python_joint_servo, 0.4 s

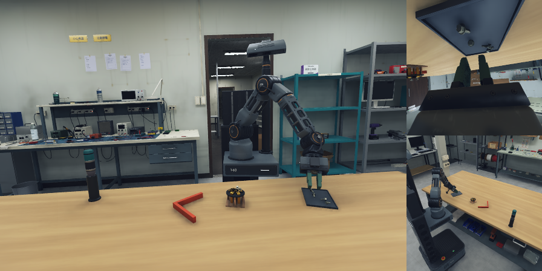R joints -42 33 112 -75 33 120, 490 253 53, 62 -16 -77, 25 97 0, 20. Torso joints 405. Base. Camera 1251 -54 369, -98 -14 -15, -14 99 -4
arm.servo_j([-0.735, 0.571, 1.961, -1.302, 0.584, 2.102])
arm.gripper.move(0.020)
torso.move(0.405)
base.move(0.000, 0.000, 0.000)

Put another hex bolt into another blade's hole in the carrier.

arm.servo_j([-0.733, 0.576, 1.964, -1.315, 0.579, 2.113])
